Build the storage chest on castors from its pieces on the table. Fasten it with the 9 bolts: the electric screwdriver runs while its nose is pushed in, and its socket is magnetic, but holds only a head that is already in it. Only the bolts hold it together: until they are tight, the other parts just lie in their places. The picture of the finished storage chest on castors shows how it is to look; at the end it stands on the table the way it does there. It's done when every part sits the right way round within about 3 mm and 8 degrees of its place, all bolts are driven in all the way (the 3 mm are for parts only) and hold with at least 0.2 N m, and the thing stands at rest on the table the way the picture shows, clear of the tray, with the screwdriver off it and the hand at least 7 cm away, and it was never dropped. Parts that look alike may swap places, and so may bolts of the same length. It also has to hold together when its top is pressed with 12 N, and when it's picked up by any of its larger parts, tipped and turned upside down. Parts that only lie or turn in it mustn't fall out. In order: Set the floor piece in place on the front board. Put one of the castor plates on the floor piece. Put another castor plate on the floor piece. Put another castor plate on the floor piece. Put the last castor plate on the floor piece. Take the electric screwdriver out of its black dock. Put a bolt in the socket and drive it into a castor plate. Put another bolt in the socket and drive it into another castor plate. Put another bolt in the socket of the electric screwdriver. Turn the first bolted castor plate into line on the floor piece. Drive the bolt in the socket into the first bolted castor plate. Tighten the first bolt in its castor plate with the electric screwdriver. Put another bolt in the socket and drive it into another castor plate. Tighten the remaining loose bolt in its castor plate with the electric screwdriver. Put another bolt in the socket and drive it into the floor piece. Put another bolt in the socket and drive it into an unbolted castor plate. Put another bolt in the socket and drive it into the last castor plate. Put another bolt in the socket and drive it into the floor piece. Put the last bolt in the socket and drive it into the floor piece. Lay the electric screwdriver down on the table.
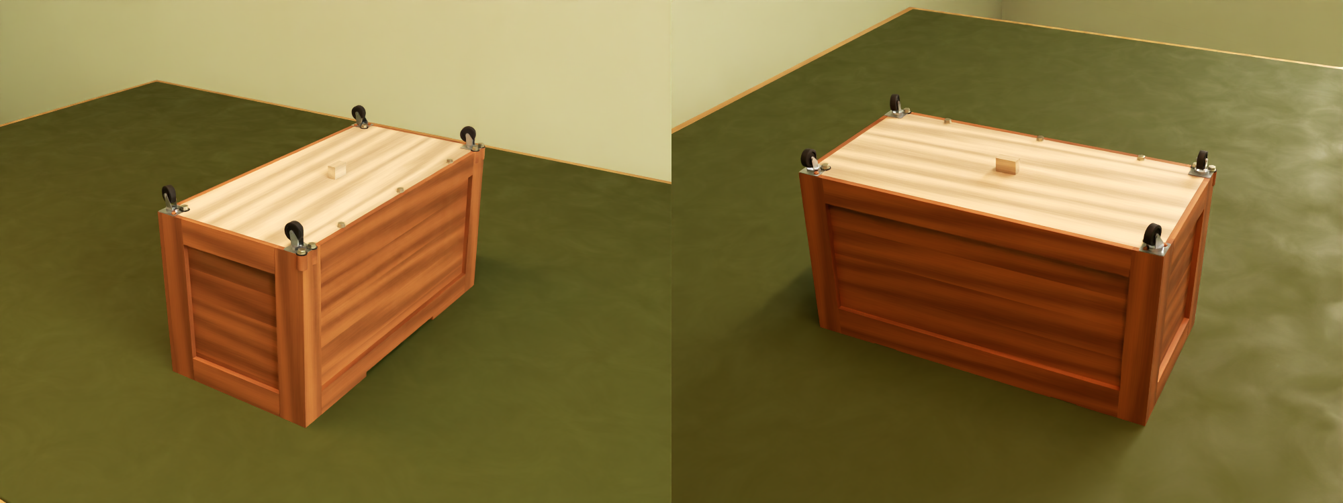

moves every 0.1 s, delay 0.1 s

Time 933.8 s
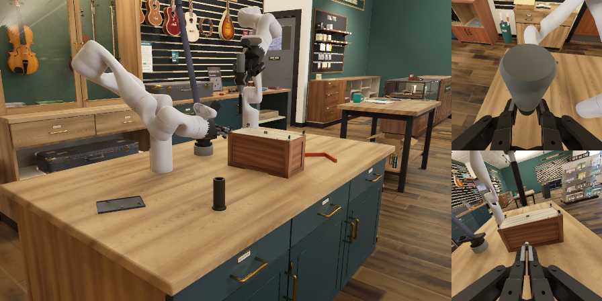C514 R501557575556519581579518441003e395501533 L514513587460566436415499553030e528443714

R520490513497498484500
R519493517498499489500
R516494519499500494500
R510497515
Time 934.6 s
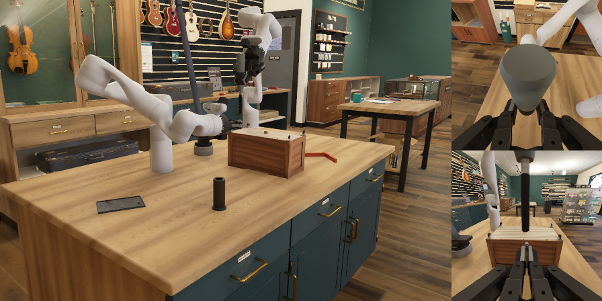C514 R511553585557511582582499443003e397508529 L514513587460566436415499553030e528443714

hold
hold
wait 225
L500501500
L500506499
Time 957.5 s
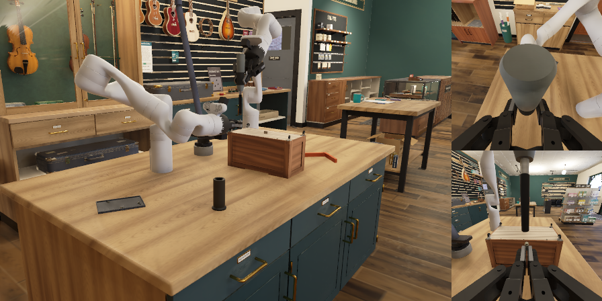C514 R511553585557511582582499443003e397507529 L514513587460566436415499553030e528443714

L500510499
L500512499e497502495
L500509499
L500506499
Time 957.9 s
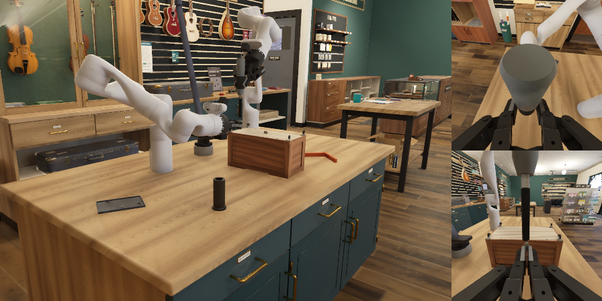C514 R511553585557511582582499443003e397507529 L514517586460566436415499553030e527444712

L500502500
R500499500 L500501500
hold
hold
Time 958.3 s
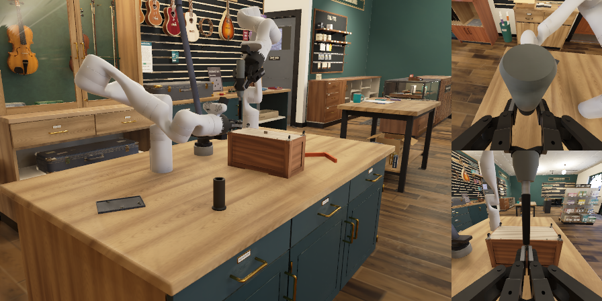C514 R511553585557511581582499443003e397507529 L514518586460566436415499553030e527444712

hold
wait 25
L500499500
L500497500
L500494500
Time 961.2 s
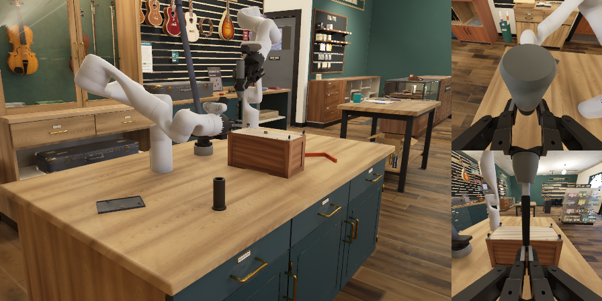C514 R511553585557511582582499443003e397507529 L513518586460566436415499553030e527444711

L501489500
L502486500
L502488500
L501493500
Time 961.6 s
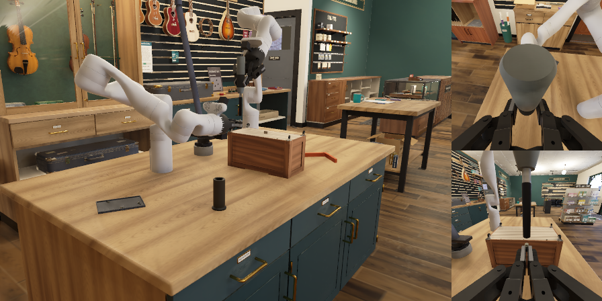C514 R511553585557511582582499443003e397507529 L514514586460566436415499553030e527444713

L500496500
hold
hold
hold
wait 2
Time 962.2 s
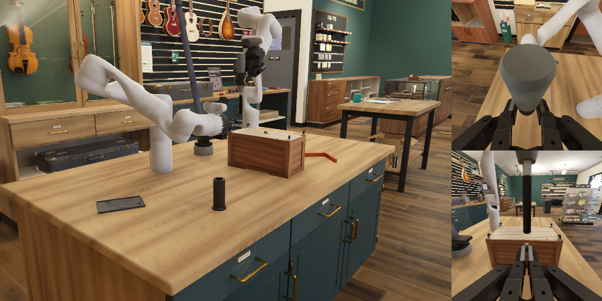C514 R511553585557511582582499443003e397507529 L514513586460566436415499553030e527444713

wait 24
L500500500
L500505500
L500510500
L500512500
L500509501
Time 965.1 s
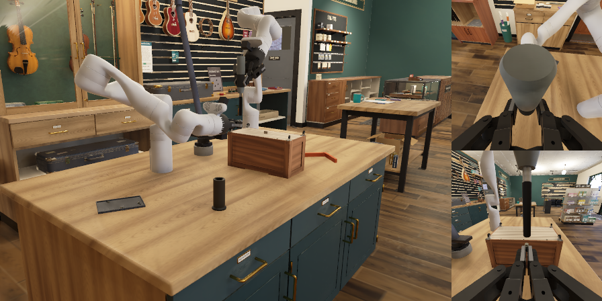C514 R511553585557511582582499443003e397507529 L514516586460566436415499553030e527444712

L500506501
L500504500
hold
hold
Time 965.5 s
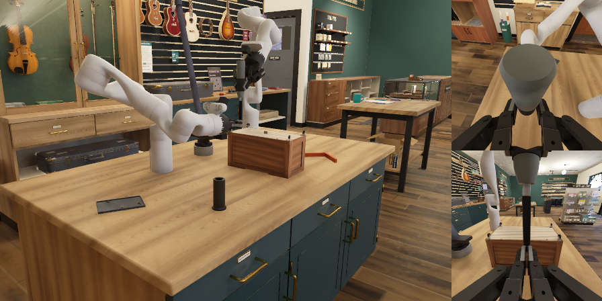C514 R511553585557511581582499443003e397507529 L514518586460566436415499553030e527444711

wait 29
L501500500
hold
L502500500
hold
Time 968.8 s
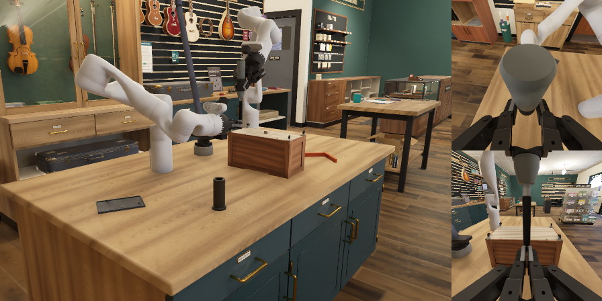C514 R511553585557511581582499443003e397507529 L514518586460566436415499553030e527444711

L501501500
L500502500
L500504499
L499505499
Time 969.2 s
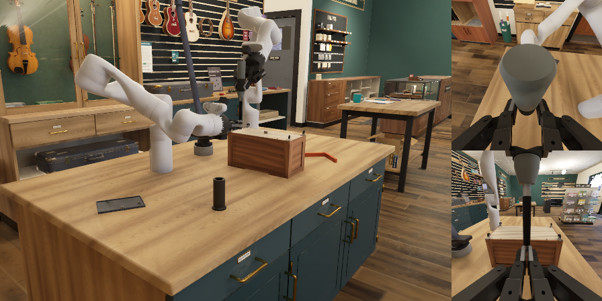C514 R511554585557511581582499443003e397507529 L514519586460565436415499553030e527444711

L499507499
L499507500
L499507500
hold
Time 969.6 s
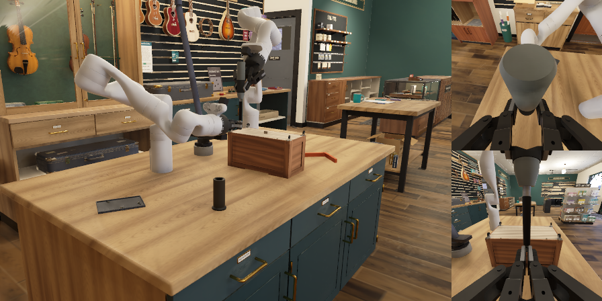C514 R511554584557512581582499443003e397507529 L514520586460565436415499553030e528444711

R500498501501499499495
hold
L499503499
L499501500
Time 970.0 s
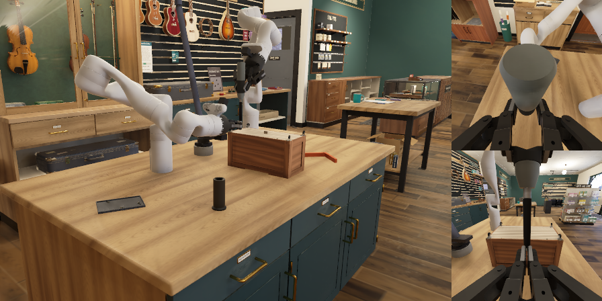C514 R511554584557511582582499443004e397508529 L514520586460566436415499552030e527444711

R500498501500500500500 L498499500
L497498500
R500500500 L501500500500500500500
hold
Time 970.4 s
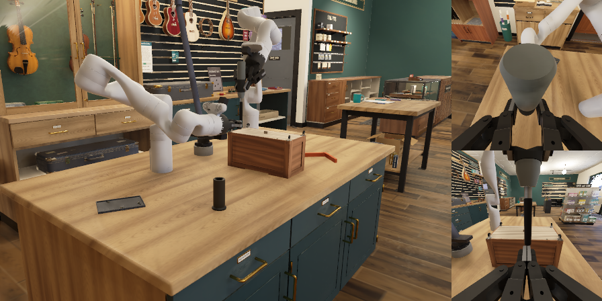C514 R511553585557511582582499443000e397507529 L514519586460566436415500553030e527444711

R500501500
hold
hold
hold
hold
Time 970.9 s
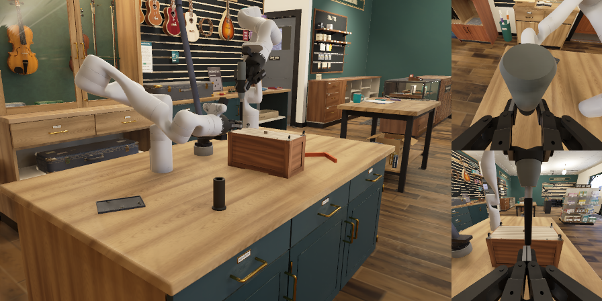C514 R511554585557511582582499443000e397508529 L515519586460566437415499553030e527444711

R500499500
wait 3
R500500500500500500514
R500500500500500500503 L500499500
L500498500
hold
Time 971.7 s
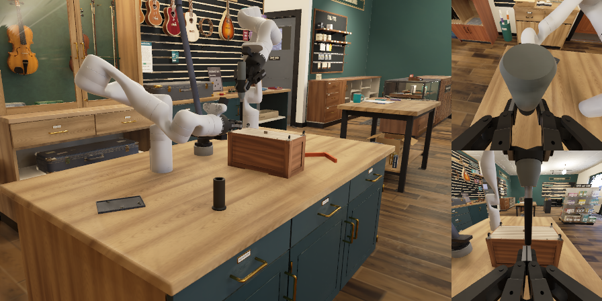C514 R511554585557511582582499443022e397508529 L515519586460567437415499553030e527444711

R499500499 L499497500
R496501495 L501491499
R493501491499499500500 L504487501500499500500
R492502491495499497500 L515486508502497500500
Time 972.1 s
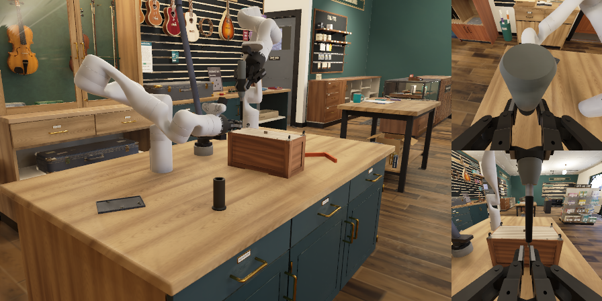C514 R509554583556512582582499443008e396508530 L515517586461567437415499552030e527444712

R492502498490498495500 L529490516504494499500
R496502507485498493500 L542494523505492499500
R500501516483497492505 L546499528507491500500
R503501520483496492500 L548502530507491500500
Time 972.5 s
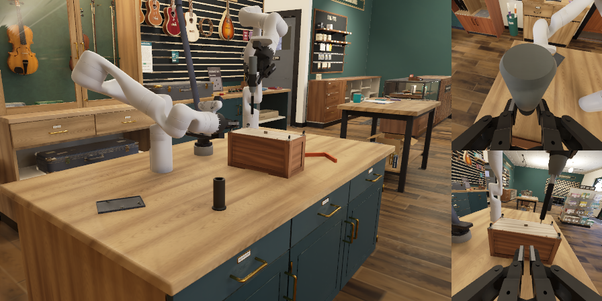C514 R507555585555522581583480448008e394503532 L531515595468571438410496542030e530441719

R505501521483496493500 L548501530507491499500
R505501522482495493500 L549500529507490499500
R505501522482495492500 L548499529507490499500
R505500522483494492500 L549501529506489499500
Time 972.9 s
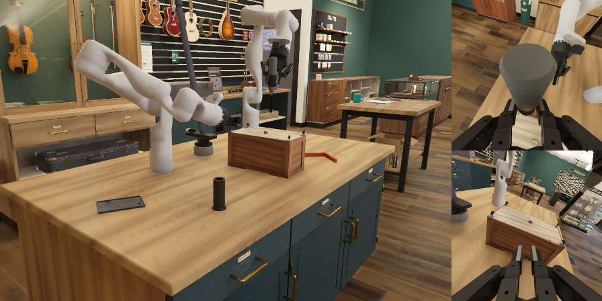C514 R510555594553536577583459462013e396494535 L551515608477578441404494529030e533439725

R505500522483494493500 L549501529505489498500
R505499522483493493500 L548501528505490498500
R505499521483492493500 L548498527505490498500e502499503
R504500521484492494500 L549498526505489499500
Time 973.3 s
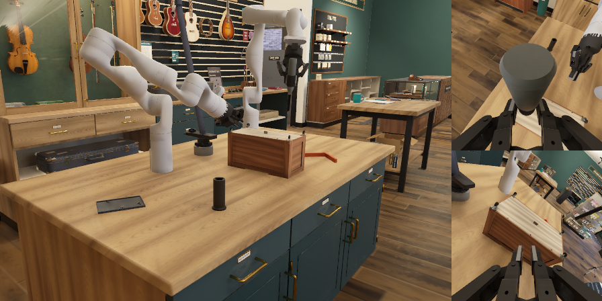C514 R512555603549549572581444483013e401485539 L571515620488582444401495513030e534439728

R503500522484492494500 L549499526505489499500
R503499522484491494500 L548499527504489498500
R504498522484490494505 L548500528504489498500
R504498521484490495500 L546500526503489498500
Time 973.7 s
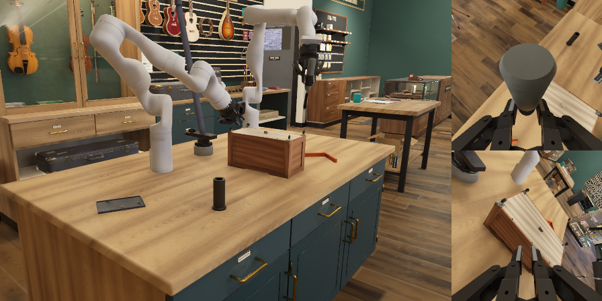C514 R513555612545561565576436507013e407474546 L592515631498586448400496497030e536439728

R503498521484490495500 L545502524503489498500
R504498521485489495496e520472524 L537501521502491498500
R504499522485488495500 L529499518502493498500
R505500522485488496500 L520497513501496498500
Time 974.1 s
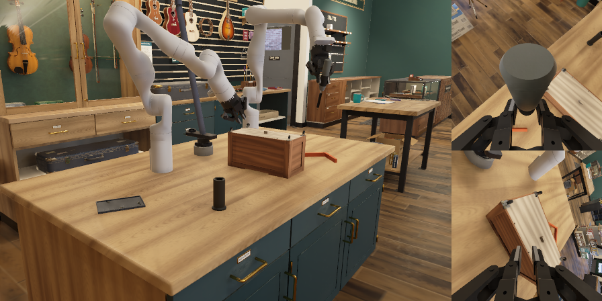C514 R515555621540572557568435534015e416462555 L608515640507587452401499484030e538439727

R504500523486488496500 L512498508501497499500
R504500522486487496500 L506499504
R504500522486486497503 L502499501
R505500522486486498500
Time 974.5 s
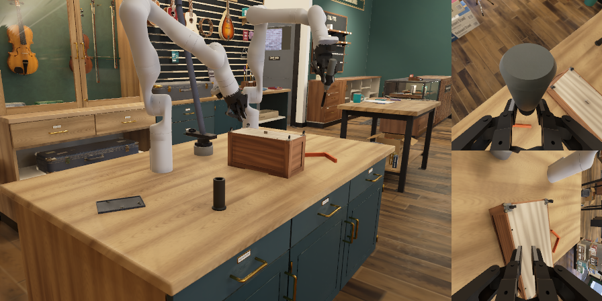C514 R517555630533581548556442559015e426453566 L611515642509588453402500481030e539439727

R505500522487487498504 L500499500
R505499522487486498500
R506498522487485498500
R505498522487485499500
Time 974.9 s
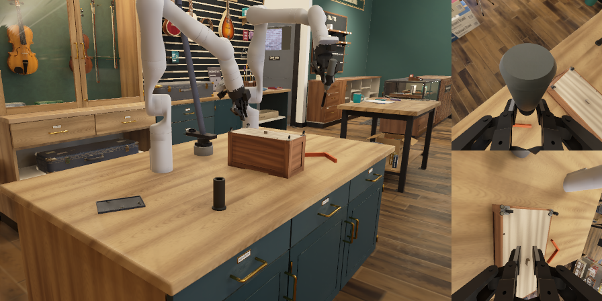C514 R519555639527589538540454579019e436447578 L611515642509588453402500481030e539439727

R505499522488485500500
R506499522488485500504
R506499521488485500500
R505499521489484501500
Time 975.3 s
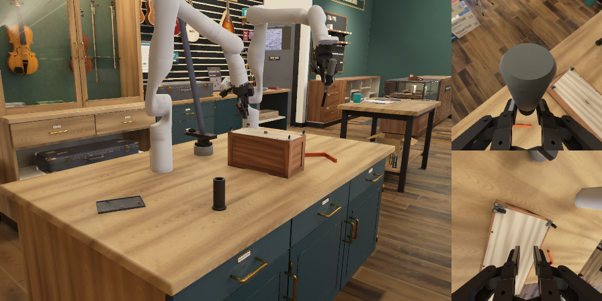C514 R522555648519594527521469593023e448444588 L611515642509588453402500481030e539439727

R504499521489484501500
R504499521489484502500
R504498522489484502500
R504500521490484503500
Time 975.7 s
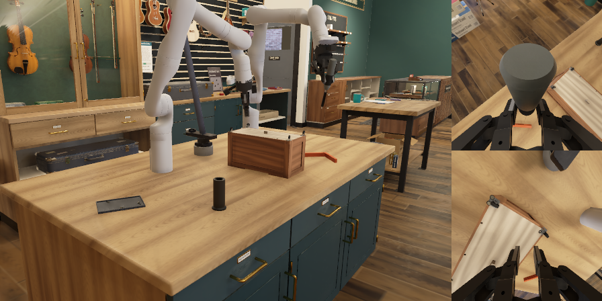C514 R524554657511598516498484599023e462446594 L611515642509588453402500481030e539439727

R505500522490483503500
R505502522490483504500
R505503523491484504500
R504509518493487503500
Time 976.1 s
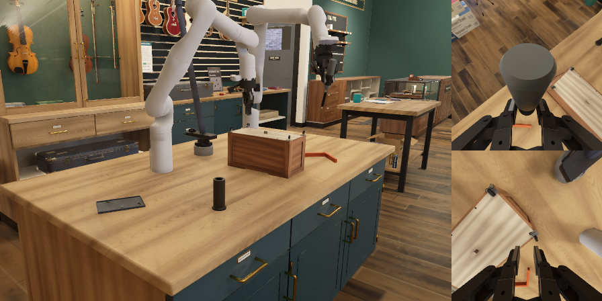C514 R526554666503600504475497597023e480451602 L611515642509588453402500481030e539439727

R503513513495490503500
R501514507
R501511503499498500500
R500507500
